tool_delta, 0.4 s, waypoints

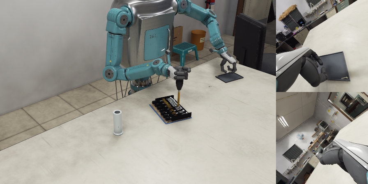R 261 603 1280, 95 -8 -31, -32 -3 -95, 0, tips 36 63 103, 19 34 72, 5 33 71. L 567 804 1709, -6 98 -17, -86 3 51, 3, tips 18 -34 107, 18 -60 108, 6 -43 74. Base. Camera 823, 0 48 88, 100 0 0

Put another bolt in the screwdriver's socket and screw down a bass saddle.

R500501493500499500500t498503499i502510484m500510485 L500500500500500500499t500500500i500500500m500500500
